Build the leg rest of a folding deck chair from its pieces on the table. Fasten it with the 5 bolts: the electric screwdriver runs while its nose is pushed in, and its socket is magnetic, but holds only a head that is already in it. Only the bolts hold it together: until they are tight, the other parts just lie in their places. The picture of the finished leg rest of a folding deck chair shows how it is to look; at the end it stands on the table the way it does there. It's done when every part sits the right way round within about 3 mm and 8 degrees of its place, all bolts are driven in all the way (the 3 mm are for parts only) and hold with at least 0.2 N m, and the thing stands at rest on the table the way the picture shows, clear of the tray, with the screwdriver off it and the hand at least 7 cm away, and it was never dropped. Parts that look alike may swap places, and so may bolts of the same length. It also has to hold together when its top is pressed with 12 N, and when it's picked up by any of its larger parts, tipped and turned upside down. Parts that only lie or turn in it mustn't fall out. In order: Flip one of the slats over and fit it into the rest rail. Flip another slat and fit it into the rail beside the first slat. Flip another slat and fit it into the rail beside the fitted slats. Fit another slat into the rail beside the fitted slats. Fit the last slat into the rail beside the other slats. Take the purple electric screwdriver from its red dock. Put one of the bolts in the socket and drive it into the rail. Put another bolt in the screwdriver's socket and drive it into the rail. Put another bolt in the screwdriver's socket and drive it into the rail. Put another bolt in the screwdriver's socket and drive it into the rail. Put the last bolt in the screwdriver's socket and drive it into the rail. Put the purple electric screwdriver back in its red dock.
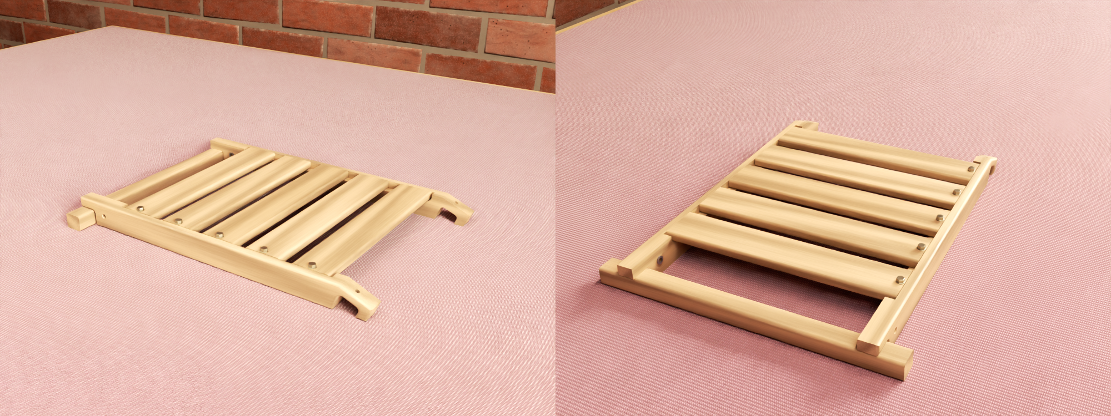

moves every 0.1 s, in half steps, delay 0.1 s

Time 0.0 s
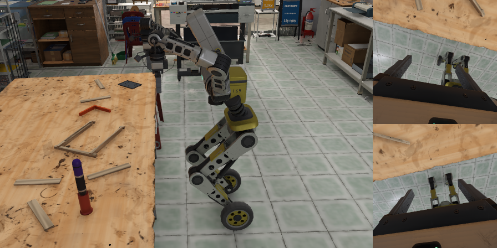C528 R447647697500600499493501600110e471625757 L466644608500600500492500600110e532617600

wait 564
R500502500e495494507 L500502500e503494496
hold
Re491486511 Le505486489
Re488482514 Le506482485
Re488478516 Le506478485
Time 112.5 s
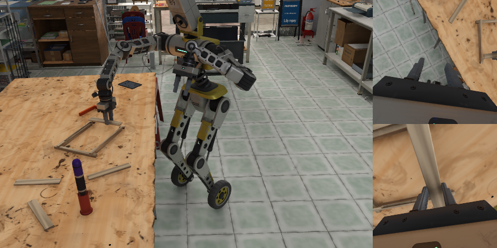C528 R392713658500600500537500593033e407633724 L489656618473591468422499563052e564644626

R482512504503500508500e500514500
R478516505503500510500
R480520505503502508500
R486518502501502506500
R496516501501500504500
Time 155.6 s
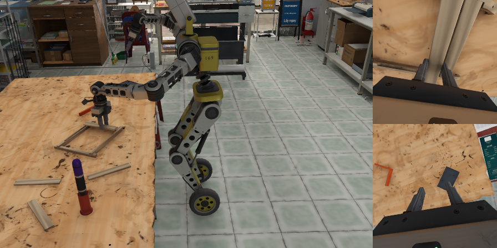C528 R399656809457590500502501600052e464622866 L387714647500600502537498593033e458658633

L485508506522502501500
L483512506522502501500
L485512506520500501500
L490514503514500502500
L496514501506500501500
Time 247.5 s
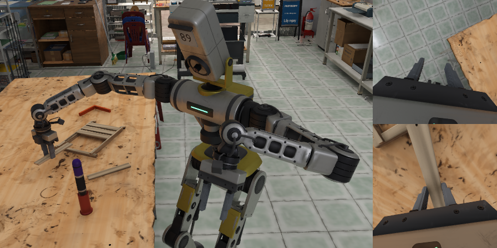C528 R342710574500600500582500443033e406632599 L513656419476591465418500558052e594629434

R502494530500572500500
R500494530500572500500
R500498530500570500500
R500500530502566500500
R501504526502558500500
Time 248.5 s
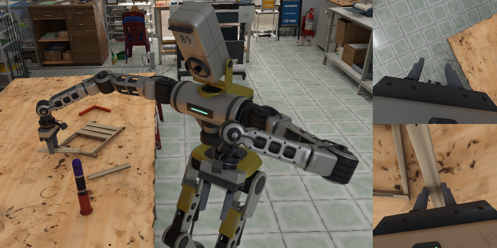C528 R343712586501600501490501401033e408635604 L513656419476591465418500558052e594630434

R500506500
R500502500
hold
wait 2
B500500499
R501500508500502500500 L494500501 B500500491
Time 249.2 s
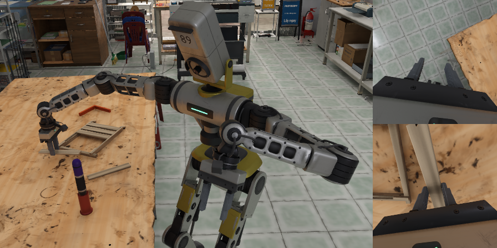C528 R343714587501600501488501401033e408635604 L513656419476591465418500558052e594630434

R506500529500506500500 L478500503500504500500 B500500475
R516500562500510500500 L456500506500510500500 B500500457
R525502581498512500500 L443500512500514500500 B500500445
R528500575498512500500 L448500515500512500500e454492486 B500500440
R520500548500508500500e522502527 L467500510500508500500 B500500442
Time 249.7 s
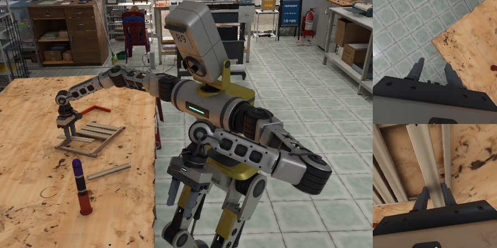C528 R355714625501600500467501406033e420635624 L486656424469591471432500574052e573630425

R508500513 L492500503 B500500452
R489500477502496500500 L517500492500496500500 B500500468
R468496444502490500500 L540498481500490500500 B500500486
R456498427502486500500 L553500475500488500500
R461500433500488500500 L547500478500488500500
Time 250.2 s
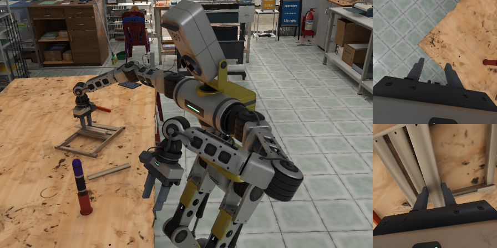C528 R364714642501600501458501409033e434635639 L474656429466591475440500580052e554630419

R476500455e474494471 L531500488500492500500
R489500481500498500500 L514500496
R495500493500498500500 L506502499
hold
hold
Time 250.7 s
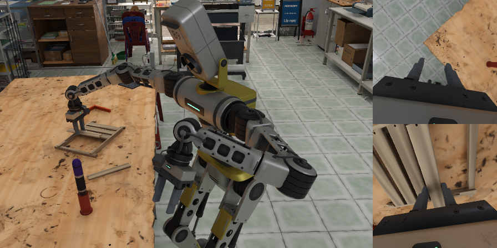C528 R359714633501600501462501407033e427635632 L480656427468591473437500577052e563630420

hold
hold
L500500500
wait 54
R502502500502500498500
R506504497505500493500
R513506494513500488500
R519508493516500484500
R519510493516500484500
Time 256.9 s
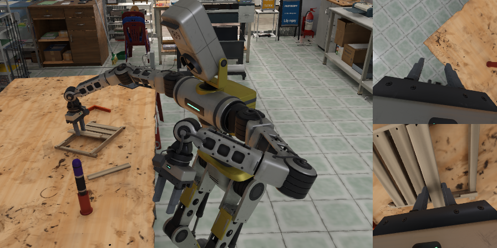C528 R361714633505600505462507408033e426635631 L480656427468591473437500577052e563630420

R516512496514500486500
R510514497509500491500
R504514499505500495500
R500512500502500500500
R498508498500500502500
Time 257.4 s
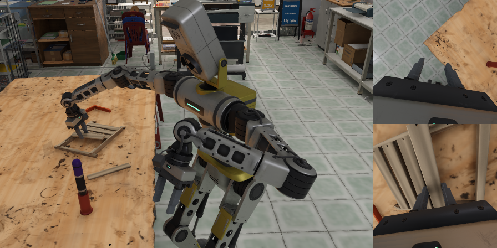C528 R364718632516597516464521409033e422637625 L480656427468591473437500577052e563630420

R498506498501500504500
R498504500503500506500
R498504502503500506500
R498504502501500504500
R498504500501500504500
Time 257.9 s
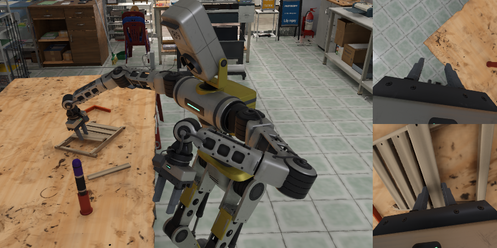C528 R364720631512598518463521409033e423637626 L480656427468591473437500577052e563630420

R498504500503500506500
R498504500
R498504500500500502500
R498504500500500502500
hold
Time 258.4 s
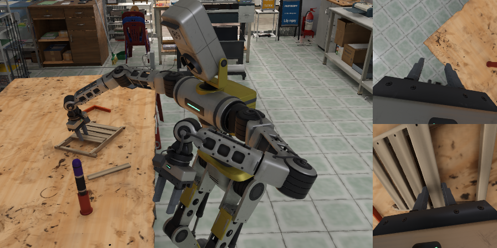C528 R364721632509598519462521410033e424636628 L480656427468591473437500577052e563630420

hold
hold
R500502500
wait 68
R500502502500500500514
R500502502500500500511
hold
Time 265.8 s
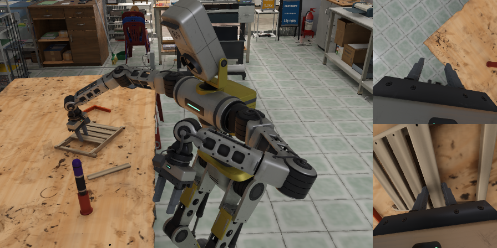C528 R363721632508598519462521410047e424636628 L480656427468591473437500577052e563630420

hold
R500496498
R500490498
R499480496500498500500
R499470492500496500500
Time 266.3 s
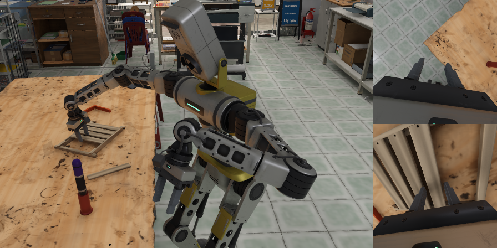C528 R363719631508598519463521410044e424636629 L480656427468591473437500577052e563630420

R500466486498490498508
R506466481497478496500
R513470474495466495500
R518478469495454493500
R522486467493444491500
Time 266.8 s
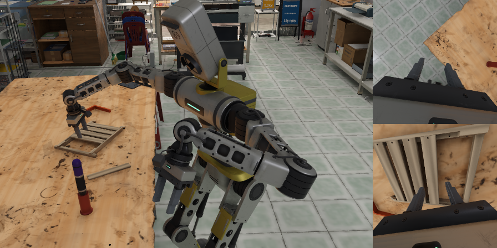C528 R365711626507598518482519403052e427633632 L480656427468591473437500577052e563630420

R525494462492436489500
R529498462492432489500
R529500460493430491500
R529500460491430491500
R531498460492430489500
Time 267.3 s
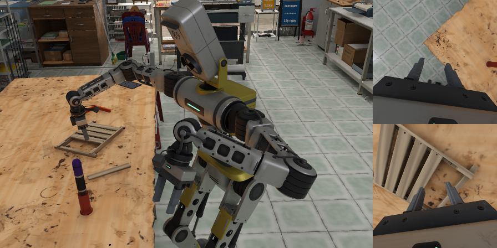C528 R372710616505599516544512411052e431633637 L480656427468591473437500577052e563630420

R531498460493430491500
R531498460493430491500
R531498462493430491500
R529500462493430491500
R529500462493430493500
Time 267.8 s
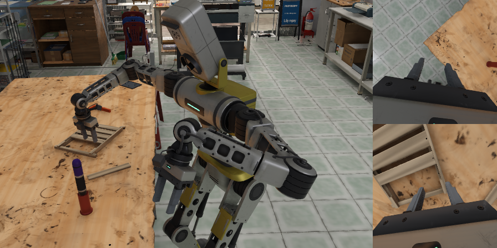C528 R381709605504599513590502456052e434633639 L480656427468591473437500577052e563630420

R529500462493430493500
R530500464493430493500
R531500462493430495500
R531498462493430495500
R529496462493430495500
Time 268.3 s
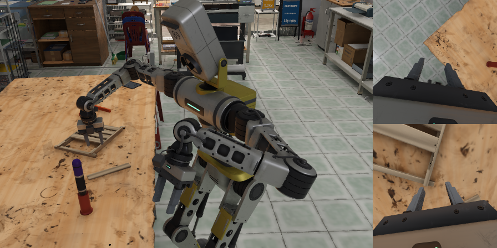C528 R389709595503600509598496521052e435633640 L480656427468591473437500577052e563630420

R529496460493430495500
R531498458496430497500e493492495
R531500460496428497500
R529502462496428497500
R529502462496430497500
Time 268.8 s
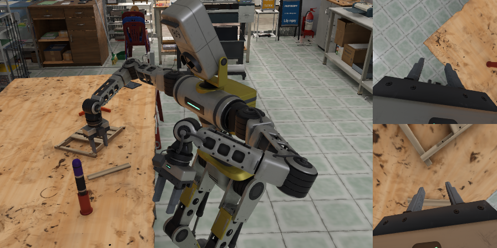C528 R397709584501600506563495577052e434632639 L480656427468591473437500577052e563629420

R527498460494430499500
R527496460494430499500
R529498462496430499500e486494486
R529498462498430498500 Le498506500
R529498462496432499500e486494484
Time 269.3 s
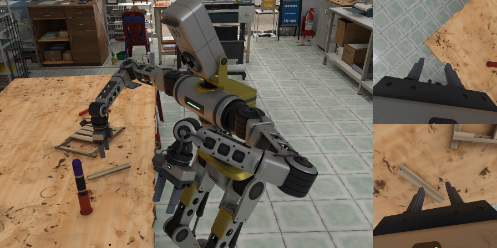C528 R406708573500600502495498600052e430633636 L480656427468591473437500577052e563629420

R526498468496440499500 Le498506500
R520498471496450501500e486488486
R517502480498464500500 Le498510498
R510498485498476500500e490488489
R507502493500486500500
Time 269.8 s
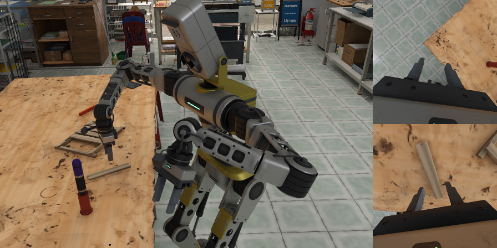C528 R411708566500600499456501590052e428632633 L480656427468591473437500577052e563629420

hold
hold
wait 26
R500502500
R502510500
R504522501
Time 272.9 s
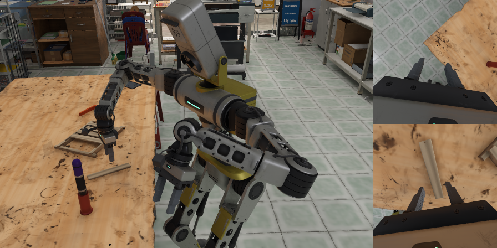C528 R411708565500600499453501588052e427631632 L480656427468591473437500577052e563629420

R506536503
R508548503
R511556505500498500500
R509554505
R506542503
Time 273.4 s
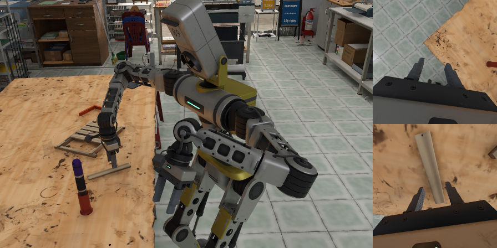C528 R413718566500600499452501588052e426633630 L480656427468591473437500577052e563629420

R504530501
R502518502
hold
R500502500
R500502500500500500460
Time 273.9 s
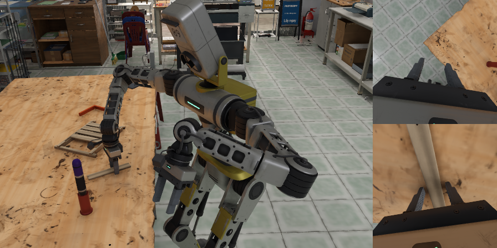C528 R414726567500600499452501588052e425635629 L480656427468591473437500577052e563629420

R500502500500500500460
R500502500500500500460
R500502500500500500490
R500502500500500500490
R500502500500500500490
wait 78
R500496500
R500488500
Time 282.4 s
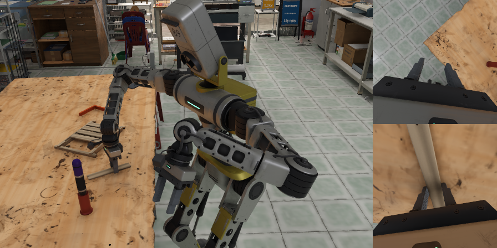C528 R414726567500600499452500588033e425635629 L480656427468591473437500577052e563629420

R498476500500502500500
R496468503500506500500
R491464509500516500500
R486464514500526500500
R480468519500540500500
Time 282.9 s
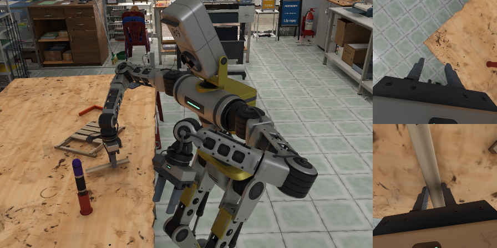C528 R413718568500600499460501591033e427634632 L480656427468591473437500577052e563629420

R475476525500552500500
R468486530500560500500
R464494531500566500500
R464496531500570500500
R464496533500572500500
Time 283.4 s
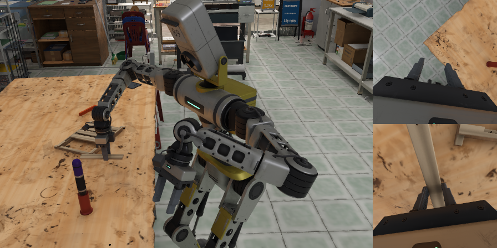C528 R405713575500600499512501599033e431633637 L480656427468591473437500577052e563629420

R466496535500570500500
R466496535500570500500
R464496535500570500500
R462494535500570500500
R462496535502570500500
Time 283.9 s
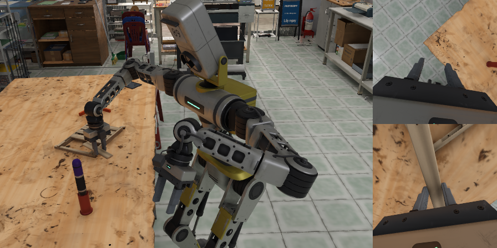C528 R395712585500600499571501571033e434632640 L480656427468591473437500577052e563629420

R464496535502570500500
R464496533500570502500
R464498533500572502500
R466496533500572500500
R466494531500570500500
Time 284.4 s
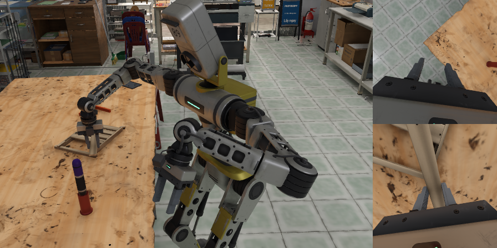C528 R386711594500600500599500511033e435632640 L480656427468591473437500577052e563629420

R466496533500570502500
R464498533500570502500
R464496533500570500500e491494493
R464494533500570500500
R464494535500572500500
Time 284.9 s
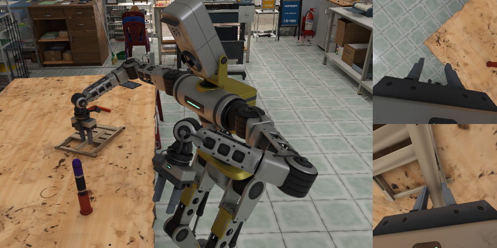C528 R375710604500600500581500442033e433632639 L480656427468591473437500577052e563628420

R464496535500570500500
R462494533500570502500
R462496533502570502500
R464496535500570500500e482496482
R465496537500570500500 Le498506500
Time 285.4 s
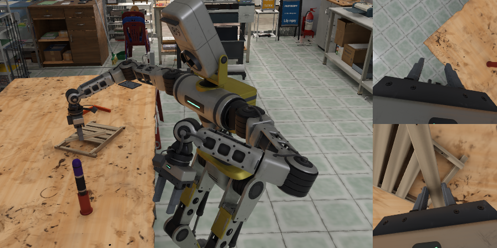C528 R366709612500600500534500406033e431632636 L480656427468591473437500577052e563628420

R464498535500570502500e481500480
R466502533502566500500 Le498506500
R469506526500556500500e476498473
R477516523500546500500
R482514516500534502500
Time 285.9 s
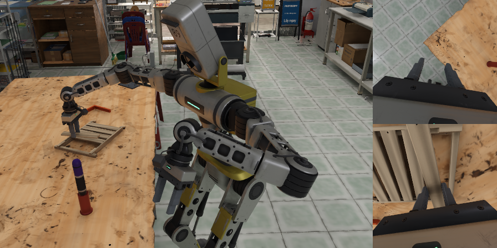C528 R357710621500600500475500403033e426634631 L480656427468591473437500577052e563629420

R491520511502522500500
R495516505
R498512502500502500500
R500508500
hold
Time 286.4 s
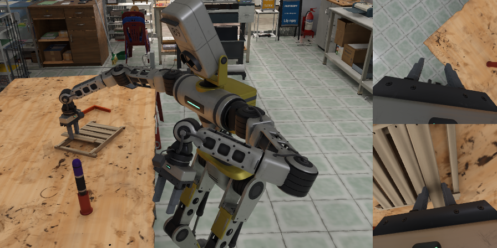C528 R355714623500600500462501407033e423635627 L480656427468591473437500577052e563628420

hold
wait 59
R502500500502502498500
R504502499505502495500
R510504497509500491500
R516506496514500484500
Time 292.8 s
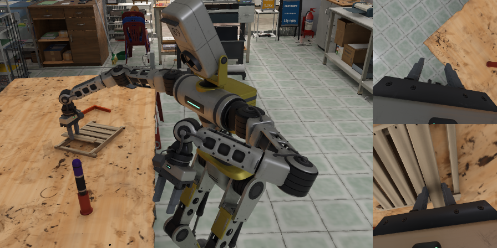C528 R356714622502600502462503408033e422635626 L480656427468591473437500577052e563628420

R518508496516500482500
R516512496516498484500
R512514496511500490500
R504516497505500495500
R500514500
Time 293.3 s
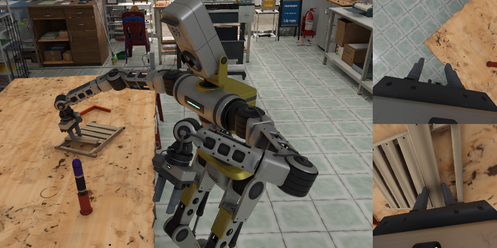C528 R359717621515598514463519409033e419637619 L480656427468591473437500577052e563628420

R498510500502500502500
R498506500503500504500
R498504502501500506500
R498502502501500506500
R498504502
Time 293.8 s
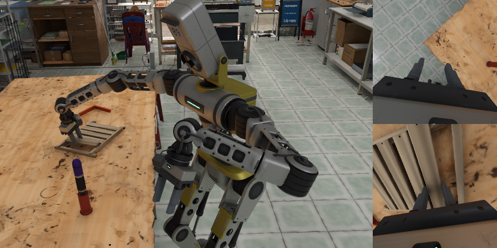C528 R359720621513598516463520409033e419638619 L480656427468591473437500577052e563628420

R498504500503502504500
R498504500503500506500
R498502500
R500502500501500504500
hold
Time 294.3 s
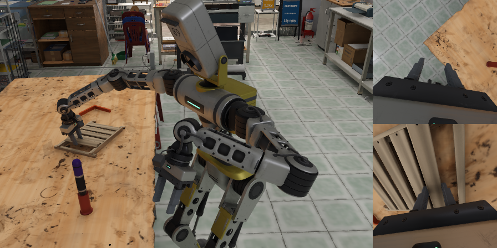C528 R359720622509598518462520409033e419637620 L480656427468591473437500577052e563628420

R500502500
hold
hold
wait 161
R500500498
hold
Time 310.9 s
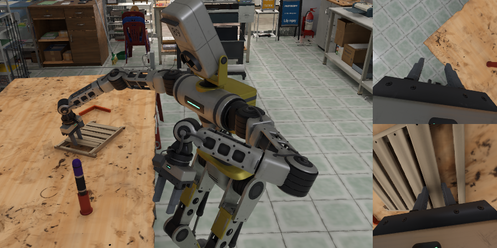C528 R359721621508598518462520410033e420637621 L480656427468591473437500577052e563628420

hold
hold
R500500500500500500514
R500500500500500500511
hold
hold
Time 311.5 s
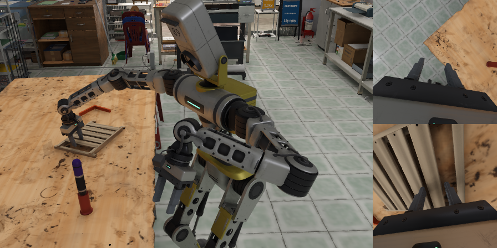C528 R359721621508598518462520410044e420637621 L480656427468591473437500577052e563628420

L500500500500500500514
R498494498 L495502505500502500500
R497488496 L485502510500504500500
R499476494500498500500 L472504520500506500500
R501466492500494500500 L459508528500510502500
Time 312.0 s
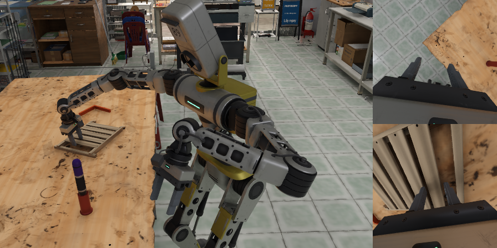C528 R358720621508598518462520410044e420637621 L479656428467591474438500578066e562628420

R502458486498486500500 L444510538500514502500
R507454477496474499500 L430512548500516502500
R512456470494460497500 L421512555498518502500
R518460465494450497500 L417512559498520502500
R521462461492440497500 L417512559501520504500
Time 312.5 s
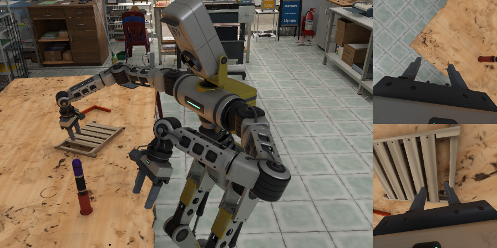C528 R360708615505599516485517403044e424631628 L460660440462590478450500587066e539630419

R523464457492434497500 L415512558501520504500
R525468458494430499500 L419512555499520504500
R525468456494428499500 L424510550499520504500
R525470456494428499500 L435508543499516504500
R523468457494430501500 L448506537499514504500
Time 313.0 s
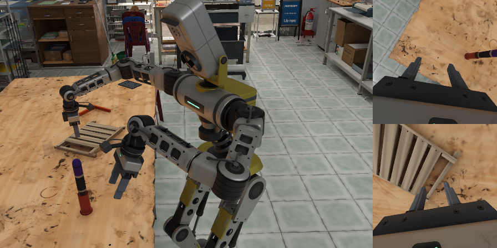C528 R366699605498599511541511410044e429630634 L440662454457589485465499594066e522632423

R525468458496430503500 L463506527498510502500
R526468456498428502500 L474504518500506502500
R524468454499428504500 L487502508
R522468453499430504500 L496500503
R524470452501430504500
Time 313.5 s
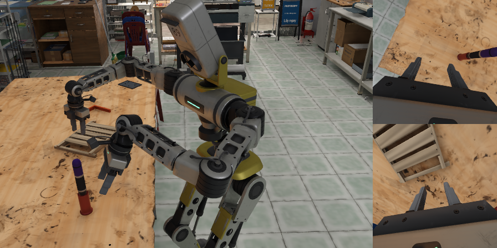C528 R373690593490599504588511455044e432629638 L431664460454588488473499596066e513633427

R524470454503430506500
R524468454503430508500 L500500500
R524468454503430510500
R524468454505428509500
R524466454507430509500e495488495
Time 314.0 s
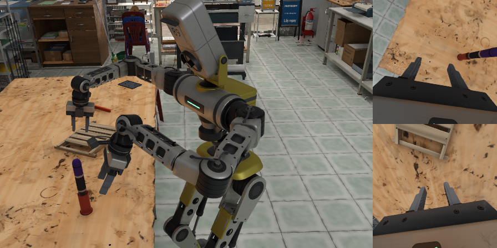C528 R380681579481598497595519525044e433628638 L431664460454588488473499596066e513633427

R524466452508430511500
R526468454508430513500
R526468456510430513500
R526466456510432513500
R524466454512432515500e490486487
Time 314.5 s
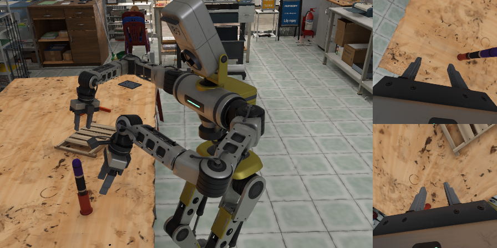C528 R386673568475596491562523575044e432626637 L431664460454588488473499596066e514633427

R524466454512432517500
R525466456514432516500
R525468458514432516500
R523468459515434518500e490480483
R521470459515438518500
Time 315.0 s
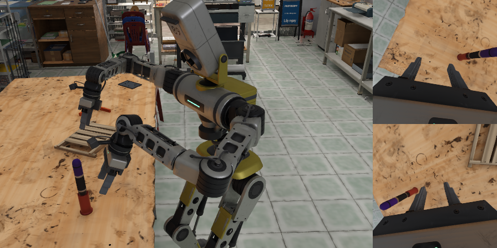C528 R393663556468594484500517599044e428623633 L431664460454588488473499596066e514632427

R517474463514448516500
R516480472512458513500
R512484480507468509500
R508488485505480507500
R505496491503490504500
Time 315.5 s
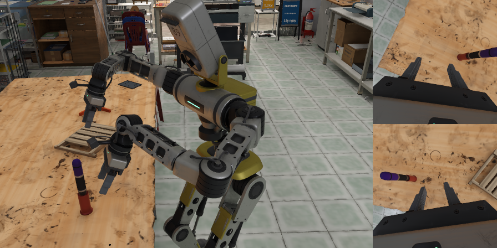C528 R398657547464591479454502589044e425619629 L431664460454588488473499596066e513633427

hold
hold
hold
hold
R500498500
L500498500
